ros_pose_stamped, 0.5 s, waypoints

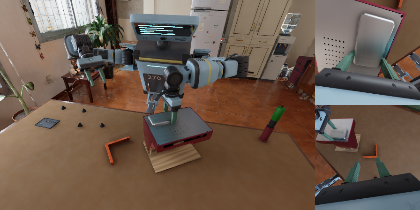R 488 -251 326, 41 50 -76, 77 -64 0, 47. L 502 107 195, 0 1 -100, -85 -53 0, 77. Base. Camera 1099 147 649, -82 -14 -55, -19 98 3
right_pose: {position: {x: 0.4880, y: -0.2507, z: 0.3263}, orientation: {x: -0.851, y: -0.398, z: -0.310, w: 0.147}}
right_gripper: {position: 0.0467}
left_pose: {position: {x: 0.5023, y: 0.1070, z: 0.1951}, orientation: {x: -0.875, y: 0.485, z: 0.004, w: 0.004}}
left_gripper: {position: 0.0766}
base: {forward: 0.0000, left: 0.0000, turn_left: 0.000}

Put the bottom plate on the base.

right_pose: {position: {x: 0.4841, y: -0.2604, z: 0.3245}, orientation: {x: -0.851, y: -0.398, z: -0.310, w: 0.147}}
left_pose: {position: {x: 0.5016, y: 0.1064, z: 0.1929}, orientation: {x: -0.876, y: 0.482, z: 0.004, w: 0.004}}
left_gripper: {position: 0.0906}
